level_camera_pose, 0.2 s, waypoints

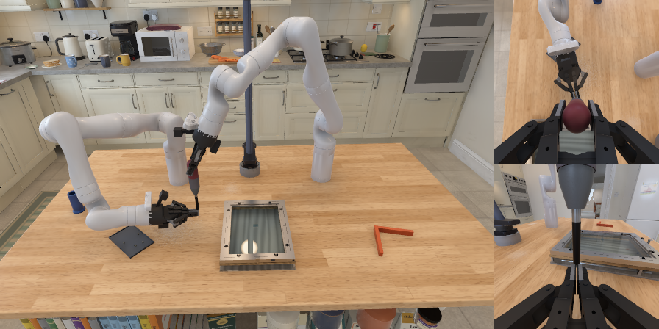R -213 720 857, 96 14 23, 24 0 -97, 2. L -191 525 863, -43 90 0, 0 0 100, 34. Camera 798, -1 52 86, 100 2 0
R447680464596514523524500403002 L452631466457590500500500600034

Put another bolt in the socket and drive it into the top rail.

R447680464596514523524500403000 L452631466457590500501500600000
